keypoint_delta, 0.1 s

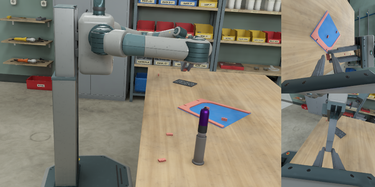R 293 443 1777, -9 71 70, 99 0 13, 28. L 291 443 1796, 9 70 -71, 9 -71 -70, 27. Base. Camera 632, 2 33 94, 100 -6 0

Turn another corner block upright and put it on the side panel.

R501501497528502503473502495 L497482518500502500500502501 B500500500
